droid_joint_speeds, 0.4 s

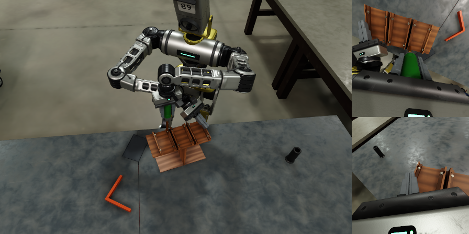R joints 81 13 -95 114 -143 41 51, 361 185 980, 28 81 -52, 94 -33 0, 0. L joints 113 15 -93 83 -71 97 110, 450 28 1096, 4 3 -100, 67 -75 0, 33. Torso joints 400. Base. Camera 1042 269 1880, -59 -20 -78, -36 93 3

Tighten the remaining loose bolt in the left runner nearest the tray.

[0.00, 0.00, 0.00, 0.00, 0.00, 0.00, 0.00, 0.95, -0.01, 0.00, -0.01, 0.02, -0.01, -0.02, 0.01, 1.00, 0.000, 0.000, 0.000, 0.000]
